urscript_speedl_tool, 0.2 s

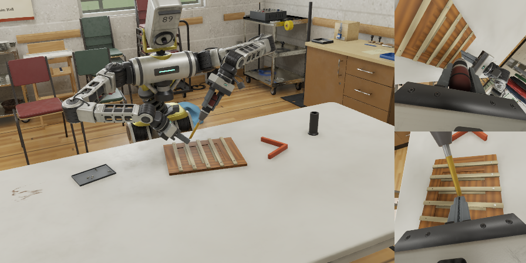R -78 646 1422, 66 70 28, 39 0 -92, 2. L 19 517 1460, -53 82 -22, -63 -55 -55, 36. Base. Camera 734, -2 39 92, 100 5 0

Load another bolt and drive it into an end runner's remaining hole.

speedl(in_tool([0.004, 0.004, 0.003, 0.00, 0.00, 0.00]), a=5) # right
rq_move(255) # right
speedl(in_tool([-0.003, -0.004, -0.001, 0.00, 0.02, -0.96]), a=5) # left
rq_move(255) # left
set_base([0.000, 0.000, 0.00])
